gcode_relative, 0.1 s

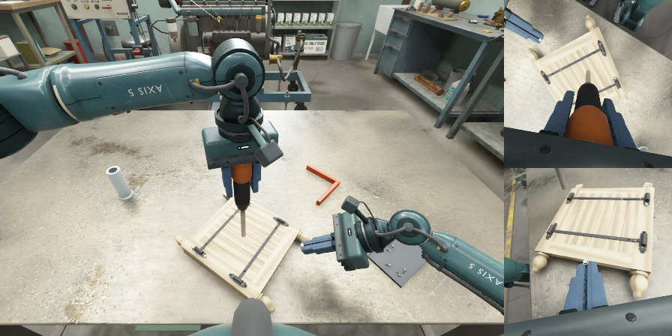R 396 -128 89, 15 79 -59, 98 -18 0, 2. L 412 19 272, -1 0 -100, -26 97 1, 37. Base. Head 0 41. Camera 114 0 578, 75 0 -66, 0 -100 0

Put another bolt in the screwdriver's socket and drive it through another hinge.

T1 G91 G1 X-4.1 Y-7.0 Z0.6 A0.6 B-0.2 C0.0 S0.0
T2 G91 G1 X-2.2 Y-20.9 Z-0.8 A0.0 B0.0 C0.0 S27.3
